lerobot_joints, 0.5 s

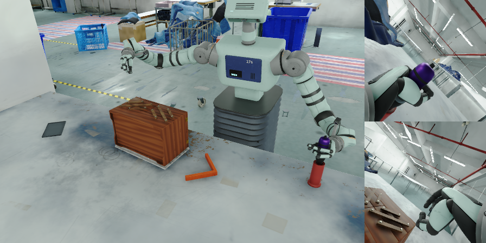R joints 5 73 37 107 118 -60 12, 500 -426 318, 47 41 -78, 80 17 57, 5, tips 15 27 90, 15 52 91, 6 36 62. L joints 4 31 28 103 118 -47 42, 508 395 164, 50 -86 9, -87 -50 4, 0, tips 11 -38 97, 17 -27 97, 5 -37 69. Torso joints 180. Base. Camera 1433 442 750, -74 -46 -49, -51 86 -4
{"right_j1.pos": 5.3, "right_j2.pos": 72.7, "right_j3.pos": 36.6, "right_j4.pos": 106.6, "right_j5.pos": 117.8, "right_j6.pos": -60.5, "right_j7.pos": 11.7, "right_grip.pos": 6, "right_thumb_x.pos": 14.6, "right_thumb_y.pos": 26.9, "right_thumb_z.pos": 90.3, "right_index_x.pos": 15.0, "right_index_y.pos": 52.1, "right_index_z.pos": 91.4, "right_middle_x.pos": 5.5, "right_middle_y.pos": 36.1, "right_middle_z.pos": 62.0, "left_j1.pos": 4.3, "left_j2.pos": 31.5, "left_j3.pos": 27.8, "left_j4.pos": 103.0, "left_j5.pos": 117.5, "left_j6.pos": -46.9, "left_j7.pos": 41.9, "left_grip.pos": 0, "left_thumb_x.pos": 10.9, "left_thumb_y.pos": -37.9, "left_thumb_z.pos": 96.7, "left_index_x.pos": 17.1, "left_index_y.pos": -26.5, "left_index_z.pos": 97.4, "left_middle_x.pos": 4.8, "left_middle_y.pos": -36.6, "left_middle_z.pos": 68.7, "t1.pos": 179.9, "forward.pos": 0.0, "left.pos": 0.0, "turn_left.pos": 0.0}

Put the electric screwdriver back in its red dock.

{"right_j1.pos": 5.3, "right_j2.pos": 72.6, "right_j3.pos": 36.7, "right_j4.pos": 106.6, "right_j5.pos": 117.9, "right_j6.pos": -60.5, "right_j7.pos": 11.7, "right_grip.pos": 6, "right_thumb_x.pos": 15.2, "right_thumb_y.pos": 26.9, "right_thumb_z.pos": 90.6, "right_index_x.pos": 14.6, "right_index_y.pos": 51.3, "right_index_z.pos": 91.6, "right_middle_x.pos": 5.5, "right_middle_y.pos": 36.5, "right_middle_z.pos": 62.0, "left_j1.pos": 4.4, "left_j2.pos": 30.8, "left_j3.pos": 27.9, "left_j4.pos": 102.3, "left_j5.pos": 118.3, "left_j6.pos": -47.6, "left_j7.pos": 40.4, "left_grip.pos": 0, "left_thumb_x.pos": 25.0, "left_thumb_y.pos": -52.8, "left_thumb_z.pos": 90.1, "left_index_x.pos": 20.9, "left_index_y.pos": -8.1, "left_index_z.pos": 82.9, "left_middle_x.pos": 5.1, "left_middle_y.pos": -36.3, "left_middle_z.pos": 62.0, "t1.pos": 179.9, "forward.pos": 0.0, "left.pos": 0.1, "turn_left.pos": 0.0}
